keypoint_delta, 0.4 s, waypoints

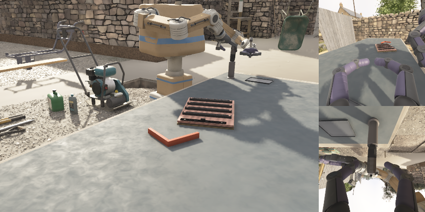R 429 250 1781, 52 64 57, -74 1 67, 62, tips 0 -40 146, 0 39 147. L 534 267 1697, -28 0 -96, -96 0 28, 9, tips 0 13 130, 0 -13 130. Base. Camera 1196, 0 33 95, 100 0 0

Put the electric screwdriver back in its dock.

R476471474503500498496499504t500500500i500500500 L500500500504500499496500501t500500500i500500500
